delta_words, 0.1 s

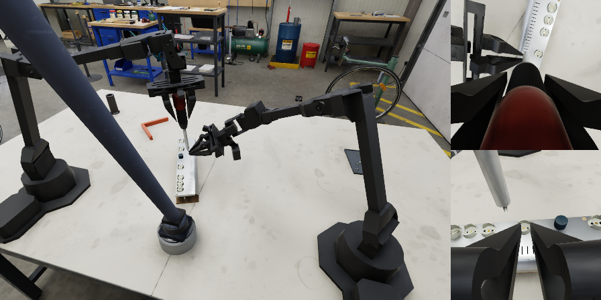R -107 475 611, -84 53 -12, -13 2 99, 8. L -125 324 593, 5 100 1, -95 5 -31, 34. Camera 571, 0 60 80, 100 -1 0

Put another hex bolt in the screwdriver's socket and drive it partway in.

R left 5 down 15 near 13 tipaway 1 tipright 7 open 1 L left 4 down 17 near 31 cw 4 tipleft 1 close 11
